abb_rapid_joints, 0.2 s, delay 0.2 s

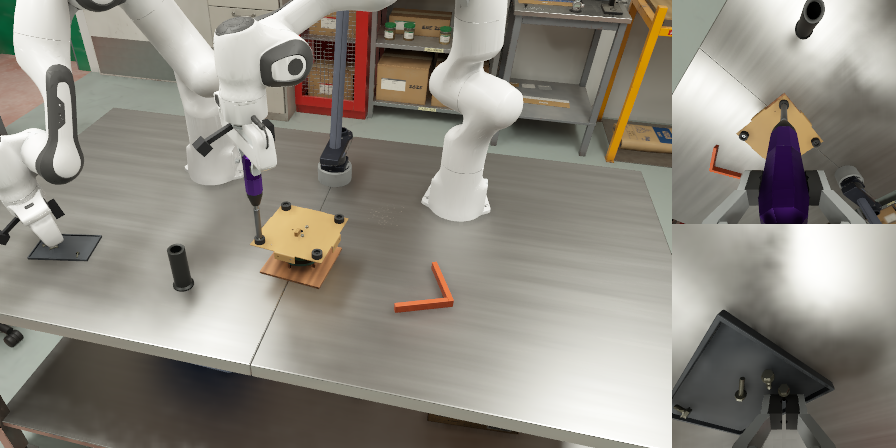R joints -49 30 15 131 -13 33 -167, 463 -619 780, -17 12 -98, -60 -80 0, 3. L joints 41 7 7 114 -1 59 3, 446 -70 1062, 0 1 -100, -72 -69 0, 34. Camera 1357 330 1653, -77 -19 -61, -24 97 1
T_ROB_R: MoveAbsJ [-49.3,29.8,14.6,130.6,-13.0,33.2,-166.9], vmax, fine, tool0;
T_ROB_R: g_MoveTo 2.9;
T_ROB_L: MoveAbsJ [41.2,6.8,7.1,114.5,-1.0,59.0,2.7], vmax, fine, tool0;
T_ROB_L: g_MoveTo 34.0;

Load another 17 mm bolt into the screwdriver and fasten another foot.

T_ROB_R: MoveAbsJ [-49.4,23.5,15.9,133.1,-9.2,36.7,-162.1], vmax, fine, tool0;
T_ROB_R: g_MoveTo 0.4;
T_ROB_L: MoveAbsJ [41.2,7.1,7.1,114.8,-0.9,58.4,2.6], vmax, fine, tool0;
T_ROB_L: g_MoveTo 0.0;
